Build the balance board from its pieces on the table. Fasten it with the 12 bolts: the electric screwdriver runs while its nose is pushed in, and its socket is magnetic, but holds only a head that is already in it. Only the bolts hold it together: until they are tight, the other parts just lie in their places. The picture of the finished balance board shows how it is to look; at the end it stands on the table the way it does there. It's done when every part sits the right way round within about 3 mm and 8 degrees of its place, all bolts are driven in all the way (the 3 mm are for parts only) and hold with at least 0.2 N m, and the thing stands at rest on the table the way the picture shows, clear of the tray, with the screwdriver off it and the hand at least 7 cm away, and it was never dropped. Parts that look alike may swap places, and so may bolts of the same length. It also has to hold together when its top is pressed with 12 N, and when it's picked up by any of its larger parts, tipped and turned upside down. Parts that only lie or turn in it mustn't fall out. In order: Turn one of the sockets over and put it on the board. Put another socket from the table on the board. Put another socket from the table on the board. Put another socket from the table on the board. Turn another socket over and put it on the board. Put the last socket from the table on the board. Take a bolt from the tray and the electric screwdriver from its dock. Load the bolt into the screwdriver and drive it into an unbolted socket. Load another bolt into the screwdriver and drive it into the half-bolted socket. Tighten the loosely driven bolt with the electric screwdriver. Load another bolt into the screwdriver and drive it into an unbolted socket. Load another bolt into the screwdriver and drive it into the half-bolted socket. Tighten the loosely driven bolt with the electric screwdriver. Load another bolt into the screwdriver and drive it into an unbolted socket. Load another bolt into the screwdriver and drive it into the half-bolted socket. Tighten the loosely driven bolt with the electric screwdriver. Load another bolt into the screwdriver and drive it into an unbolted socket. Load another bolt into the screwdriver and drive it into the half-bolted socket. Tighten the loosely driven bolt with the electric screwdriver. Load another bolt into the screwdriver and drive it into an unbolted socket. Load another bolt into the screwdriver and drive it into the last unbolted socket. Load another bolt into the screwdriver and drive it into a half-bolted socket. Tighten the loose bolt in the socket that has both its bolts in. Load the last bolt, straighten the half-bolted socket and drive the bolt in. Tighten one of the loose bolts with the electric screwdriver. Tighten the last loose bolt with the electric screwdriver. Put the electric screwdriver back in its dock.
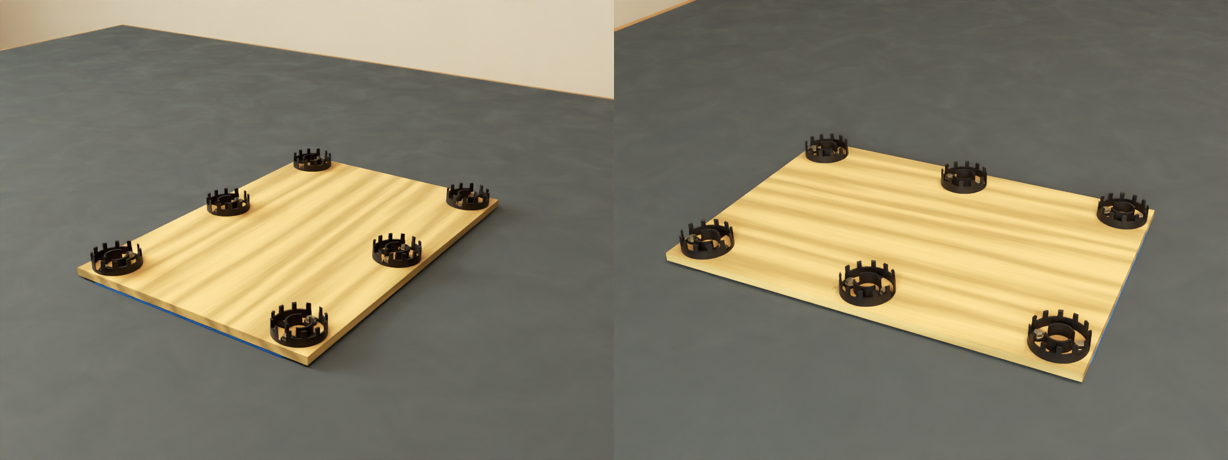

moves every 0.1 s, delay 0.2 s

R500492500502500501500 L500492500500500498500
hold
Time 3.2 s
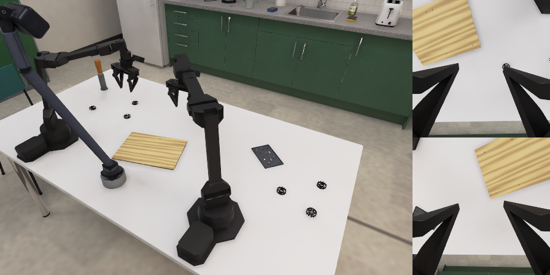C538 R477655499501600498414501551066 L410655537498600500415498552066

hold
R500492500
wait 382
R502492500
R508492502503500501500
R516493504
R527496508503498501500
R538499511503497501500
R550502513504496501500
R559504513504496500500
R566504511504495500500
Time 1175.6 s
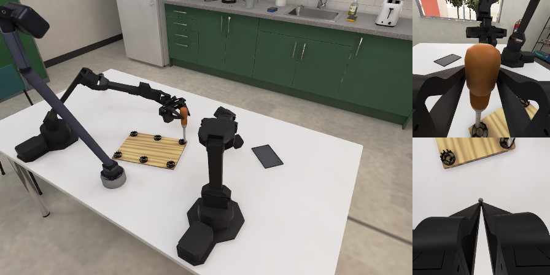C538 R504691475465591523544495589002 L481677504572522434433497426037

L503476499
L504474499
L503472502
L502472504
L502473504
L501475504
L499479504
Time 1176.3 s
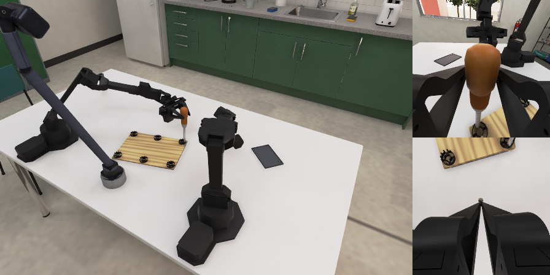C538 R504691475465591523544495589002 L482677504572523434433497426037

L498482503
L498484503
L499483503
L499483503
L499484502
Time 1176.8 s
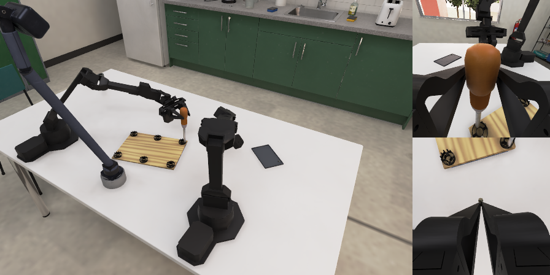C538 R504691475465591523544495589002 L481677504572522434433497426037

L499484501
hold
hold
hold
hold
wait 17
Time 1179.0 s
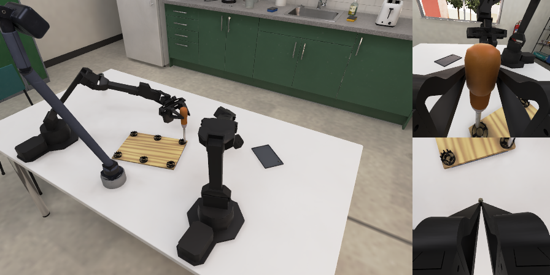C538 R504691475465591523544495589002 L481677504572521434433496426037

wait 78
L501483502
L502481502500500496500
L503477502
L502472502499500495500
L502464501499500494500
L502456501499499493500
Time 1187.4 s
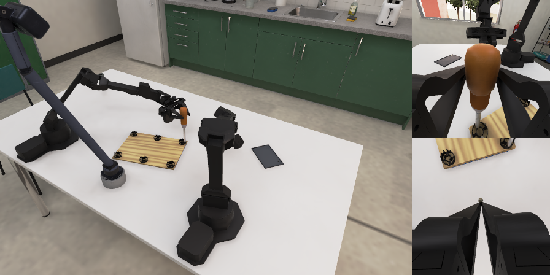C538 R504691475465591523544495589002 L481677504572522434433497426037

L502449500499499492500
L501444498499500492500
L499442493
L496442486499501493500
L492442474499503493500
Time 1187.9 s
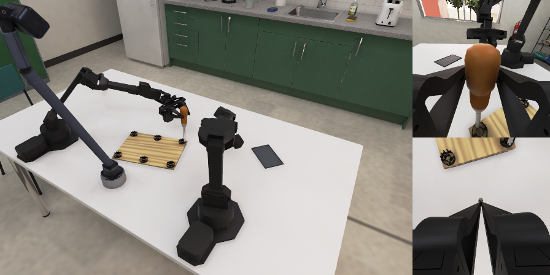C538 R504691475465591523544495589002 L481675504572522434433496426037

L488443460499504493500
L481447446500506493500
L476451436500507493500
L471455430499508493500
L468458429499508493500
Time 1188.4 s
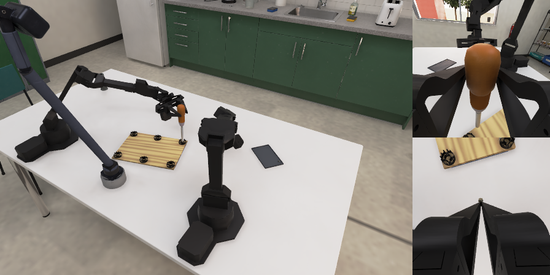C538 R504691475465591523544495589002 L478668492569521431430497429037

L466461434499508494500
L467464441499507494500
L470469453499506494500
L476475466498505494500
L484487480498503496500
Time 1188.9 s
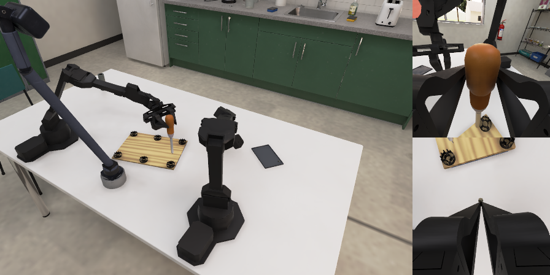C538 R504691475465591523544495589002 L467666468562522424423498436037

L492500492498501498500
L497503500
L499502503
L500499503498500499500
hold
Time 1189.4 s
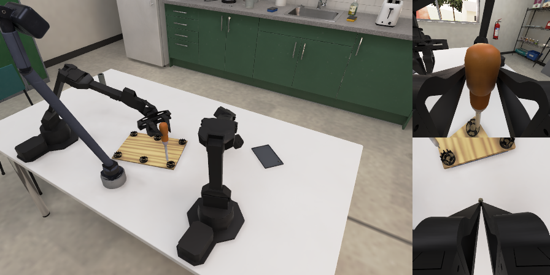C538 R504691475465591523544495589002 L462672462559522422421499439037

hold
hold
hold
hold
hold
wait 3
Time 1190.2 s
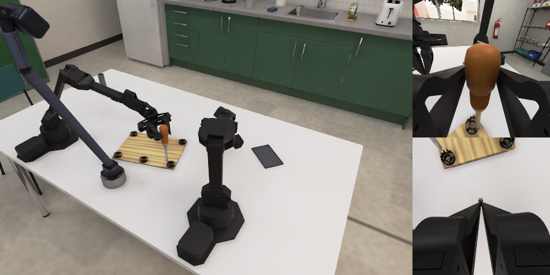C538 R504691475465591523544495589002 L462673462559522422420498439037

hold
hold
hold
hold
hold
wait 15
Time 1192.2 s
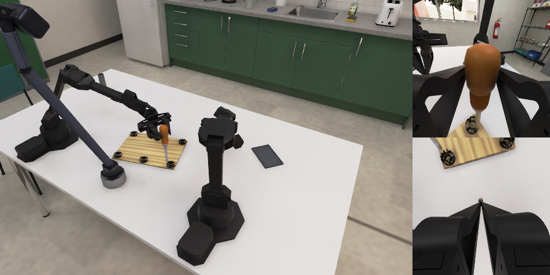C538 R504691475465591523544495589002 L462673462559522422420498439037

hold
hold
hold
hold
hold
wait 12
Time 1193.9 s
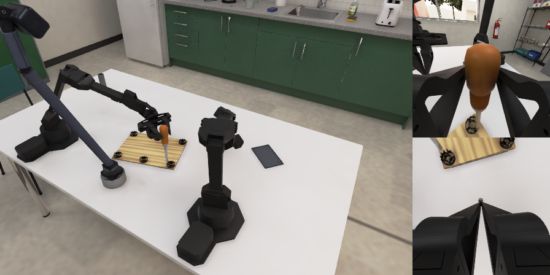C538 R504691475465591523544495589002 L462674462559522422420498439037

hold
hold
hold
hold
hold
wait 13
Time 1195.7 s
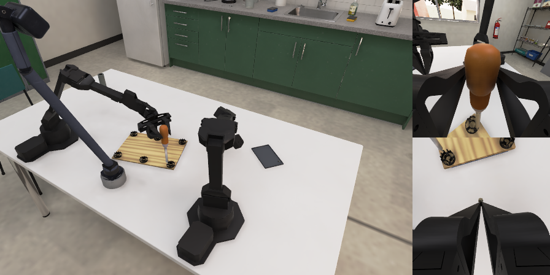C538 R504691475465591523544495589002 L462674462559522422420498439037

hold
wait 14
L502485502
L503487504
L503489506
L504491507
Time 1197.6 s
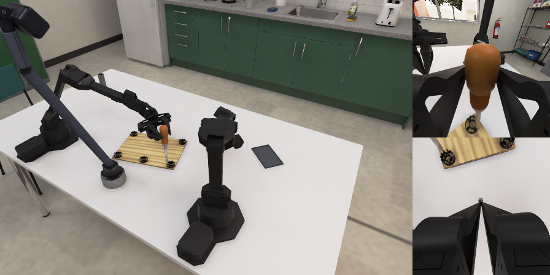C538 R504691475465591523544495589002 L462674462559522422420497439037

L505491507
L505490505
L505488503
L504486501
L504484500
